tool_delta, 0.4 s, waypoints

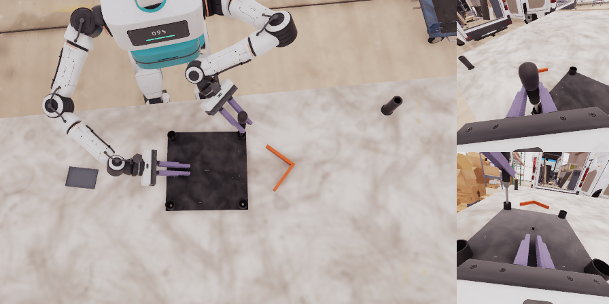R -166 1347 298, 93 36 2, 3 0 -100, 17. L 52 1213 429, 64 56 -53, -64 1 -77, 29. Base. Camera 1375, -1 96 26, 100 1 0

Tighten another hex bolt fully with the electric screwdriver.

R496500501500499500500 L499501502500500500471 B500500500
